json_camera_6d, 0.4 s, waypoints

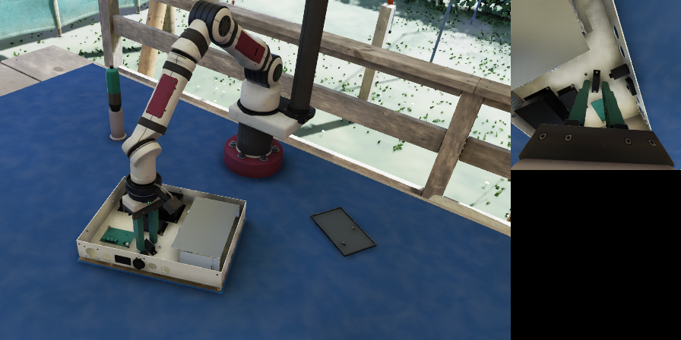R -236 156 1006, -10 81 58, -67 38 -64, 23. Camera 768, 9 -81 -58
{"arm": {"position": [-0.236, 0.156, 1.006], "rotation": [0.736, 0.455, -0.502, -0.670, 0.380, -0.637], "gripper": 0.023}}

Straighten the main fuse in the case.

{"arm": {"position": [-0.236, 0.158, 1.008], "rotation": [0.736, 0.455, -0.502, -0.670, 0.380, -0.638], "gripper": 0.022}}
